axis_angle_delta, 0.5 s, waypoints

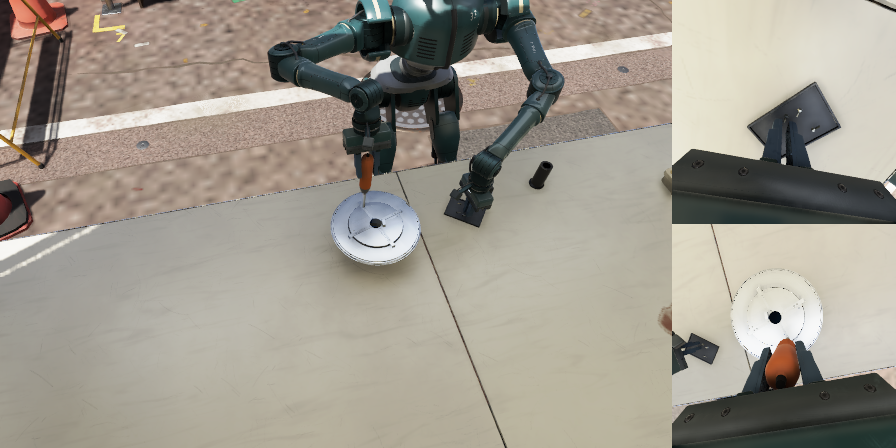R 505 -346 1023, 26 0 -97, 0 -100 1, 32. L 533 -19 788, 0 0 -100, -100 -6 0, 7. Base. Camera 1240 -597 1914, -55 13 -83, 22 97 0

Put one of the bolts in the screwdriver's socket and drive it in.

right position: 0.0 0.0 -0.7; rotation: 0.08 0.71 -0.70 0.1; gripper: 0.0
left position: 0.0 0.0 0.0; gripper: 0.9
